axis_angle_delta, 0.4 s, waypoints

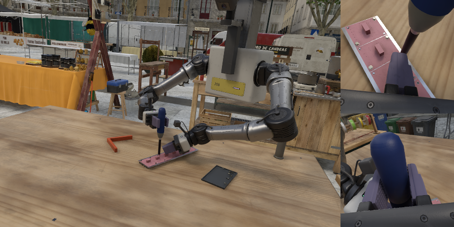R 551 -14 170, 27 96 2, 96 -27 -1, 31. L 531 6 45, 67 -57 -48, -65 -76 0, 0. Base. Camera 1240 689 501, -69 -66 -28, -71 70 9

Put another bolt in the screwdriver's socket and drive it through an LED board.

right position: -0.2 0.1 -0.6; rotation: -0.91 -0.40 0.11 0.8; gripper: 0.0
left position: -0.2 0.0 -0.4; rotation: 0.61 0.75 0.25 0.4
base: 0.0 0.0 0.0
